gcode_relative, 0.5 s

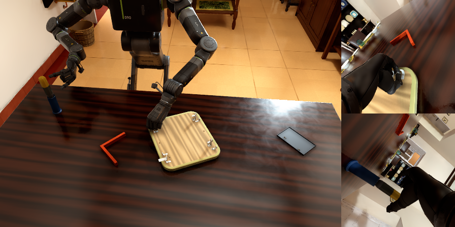R 469 -337 170, 76 -64 -10, 63 77 -9, 71, tips 16 -12 123, 15 106 124, 6 43 74, -10 40 66, -21 39 60. L 608 170 26, 10 -8 -99, -83 55 -13, 0, tips 17 -39 106, 19 -52 108, 7 -44 66, -10 -41 60, -21 -41 54. Base. Camera 1467 351 943, -73 -8 -68, -11 99 -1

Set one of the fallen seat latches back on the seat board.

T1 G91 G1 X0.0 Y0.0 Z0.0 A0.0 B0.0 C0.0 S71.7
T2 G91 G1 X4.6 Y22.8 Z15.2
